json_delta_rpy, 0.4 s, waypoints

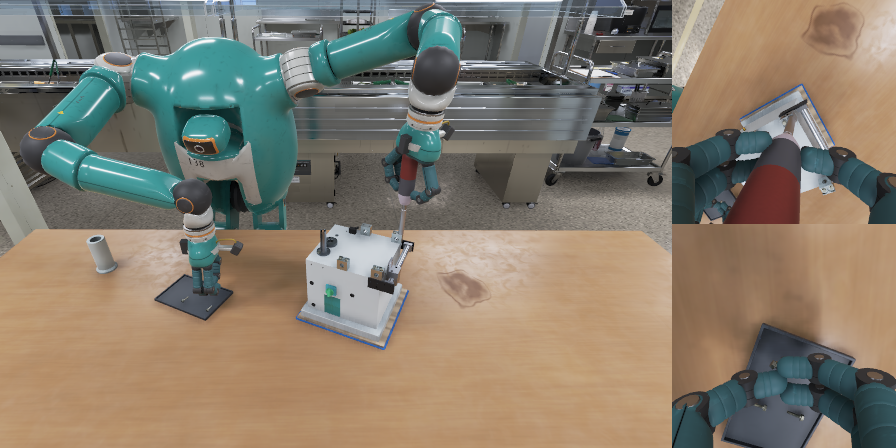R 425 43 30, 0 0 -100, 100 0 0, 0, tips 0 -6 129, 12 3 130, -12 4 130. L 412 459 266, -13 -7 -99, 83 54 -14, 21, tips 0 19 128, 12 -17 130, -12 -21 129. Base. Camera 1057 323 607, -84 0 -54, 0 100 0

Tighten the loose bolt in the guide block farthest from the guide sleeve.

{"right": {"position": {"x": 0.1, "y": 0.1, "z": -0.1}, "thumb": {"thumb_x": 0.0, "thumb_y": 1.1, "thumb_z": -0.6}, "index": {"index_x": 0.0, "index_y": -1.1, "index_z": -0.6}, "middle": {"middle_x": 0.0, "middle_y": -0.7, "middle_z": -0.2}}, "left": {"position": {"x": -0.4, "y": 0.3, "z": -3.5}, "rotation": {"roll": 0.1, "pitch": 0.0, "yaw": 0.0}, "grip": 0.05, "thumb": {"thumb_x": 0.0, "thumb_y": -11.0, "thumb_z": -5.3}, "index": {"index_x": 0.0, "index_y": 11.4, "index_z": -6.6}, "middle": {"middle_x": 0.0, "middle_y": 11.2, "middle_z": -5.7}}, "base": {"forward": 0.0, "left": -0.2, "turn_left": 0.0}}
